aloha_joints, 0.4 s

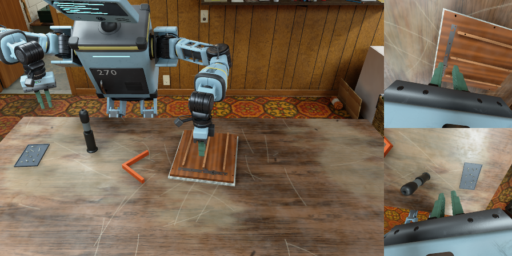R joints 151 41 -109 106 -67 86 37, 482 -195 1010, 0 0 -100, 40 -92 -1, 16. L joints 130 49 -110 71 -81 81 -78, 605 414 882, 1 2 -100, -99 15 0, 23. Torso joints 367. Base. Camera 1488 387 1587, -83 -1 -56, -1 100 0
[2.277, 0.861, -1.914, 1.244, -1.413, 1.415, -1.368, 0.21, 2.629, 0.719, -1.894, 1.858, -1.178, 1.506, 0.652, 0.15, 0.367, 0.000, 0.000, 0.000]

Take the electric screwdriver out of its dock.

[2.422, 0.842, -1.868, 1.332, -1.359, 1.579, -1.241, 0.25, 2.576, 0.912, -1.907, 1.863, -1.275, 1.541, -0.024, 0.18, 0.367, 0.000, 0.000, 0.000]
